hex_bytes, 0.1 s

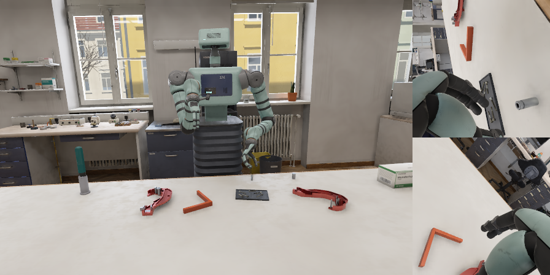R -52 195 1130, 0 100 0, 5 0 -100, 81, tips 13 -10 103, 18 89 104, 3 89 105. L 234 434 1220, 37 75 -55, 82 1 57, 31, tips 13 -19 105, 18 -63 105, 3 -63 105. Base. Camera 515, -1 22 98, 100 3 0

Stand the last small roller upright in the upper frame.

8018048018008008000008008008008008008008008008007F280980D7B98B178DAD28008008008008327FF80082F800800800800
